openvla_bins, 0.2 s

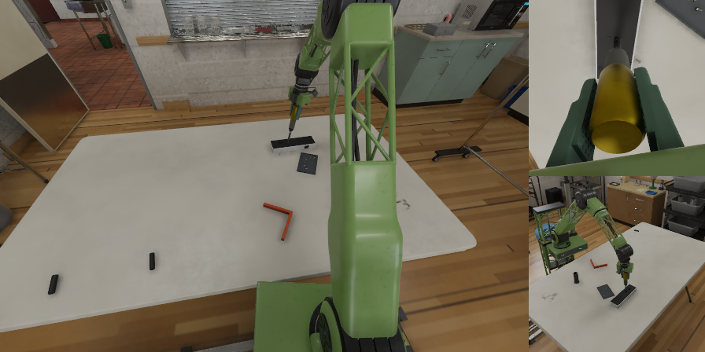R 152 -300 1021, -12 70 70, 50 65 -57, 34. Base. Head 2 48. Camera 747, 0 -67 -74

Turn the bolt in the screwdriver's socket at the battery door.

128 128 128 128 128 128 0 128 128 128 128 128
